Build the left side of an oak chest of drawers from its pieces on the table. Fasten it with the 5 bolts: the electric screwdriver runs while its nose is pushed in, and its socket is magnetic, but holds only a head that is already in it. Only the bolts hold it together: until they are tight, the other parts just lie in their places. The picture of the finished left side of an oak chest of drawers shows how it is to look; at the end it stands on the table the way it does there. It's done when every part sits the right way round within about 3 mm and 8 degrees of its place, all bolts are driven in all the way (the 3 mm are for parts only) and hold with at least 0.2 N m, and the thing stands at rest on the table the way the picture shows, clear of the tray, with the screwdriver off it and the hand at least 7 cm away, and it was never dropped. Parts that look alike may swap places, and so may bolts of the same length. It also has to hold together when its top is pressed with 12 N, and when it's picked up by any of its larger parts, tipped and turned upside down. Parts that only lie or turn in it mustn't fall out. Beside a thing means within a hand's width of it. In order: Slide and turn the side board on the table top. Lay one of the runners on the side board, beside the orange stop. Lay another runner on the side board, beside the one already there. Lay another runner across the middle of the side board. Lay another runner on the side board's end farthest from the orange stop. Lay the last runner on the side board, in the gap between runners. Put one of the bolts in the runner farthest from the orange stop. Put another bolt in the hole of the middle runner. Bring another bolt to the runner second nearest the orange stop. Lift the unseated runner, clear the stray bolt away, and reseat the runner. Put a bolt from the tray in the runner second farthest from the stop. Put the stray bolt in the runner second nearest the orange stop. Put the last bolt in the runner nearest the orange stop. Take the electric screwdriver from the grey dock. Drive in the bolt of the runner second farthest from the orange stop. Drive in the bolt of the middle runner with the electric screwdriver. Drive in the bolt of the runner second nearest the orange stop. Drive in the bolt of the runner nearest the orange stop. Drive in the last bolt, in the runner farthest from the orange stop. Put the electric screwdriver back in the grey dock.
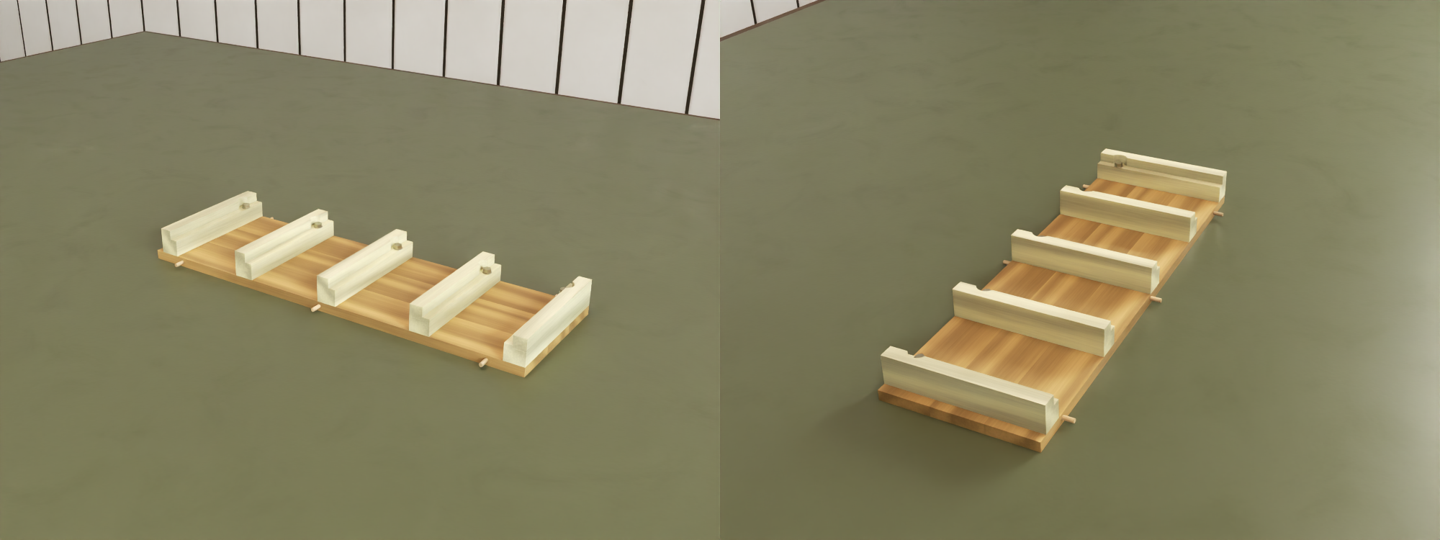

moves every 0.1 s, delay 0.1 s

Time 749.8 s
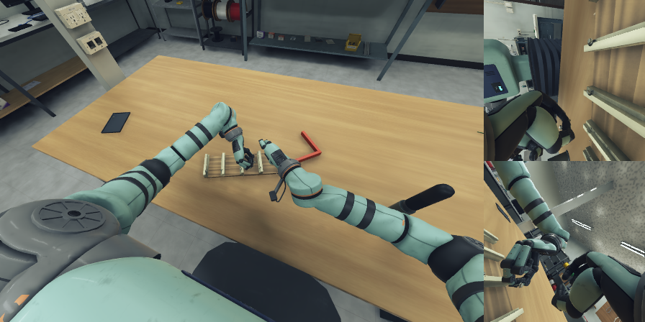C555 R513613337481569570460430559004t515527591i515552592m505536562e592594252 L504629334571569487518500598000t515466590i516458592m506462554e430599309 E523548

R514513504496507512500 L506503499506511487500
R514514504496506511500 L505503499506512488500
R514514504496506511500 L505503499507512488500
R514513504496506511500e495511489 L506503499506511488500
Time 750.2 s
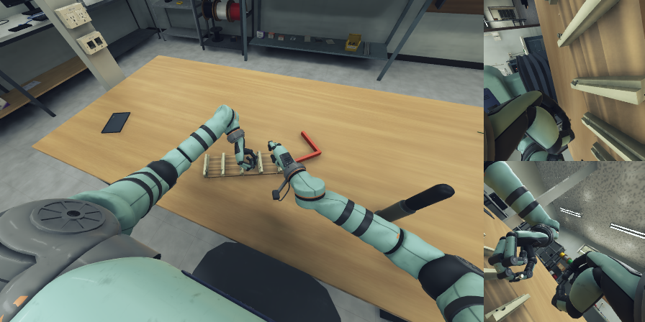C555 R520620339475569567479428566004t515527591i515552592m505536562e590601245 L507630334581555478535486593000t515466590i516458592m506462554e435601309 E523548

R513511503496506510500 L506503499505510489500
R511509502497505508500 L505502499505509490500e509498503
R509507502498504507500 L504501499504507492500
R506505501498503505500 L502500499503505495500
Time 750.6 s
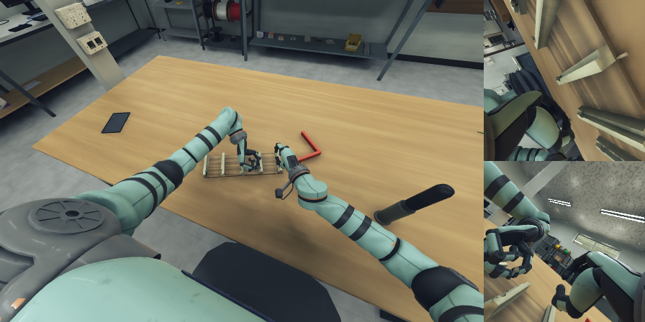C555 R525626341470569566496430571004t515527591i515552592m505536562e587607240 L509632333585542468545472585000t515466590i516458592m506462554e440601309 E523548

R503503500499502503500 L501499499502503497500
R502500500500501502500 L501499499501502498500
hold
R501499499
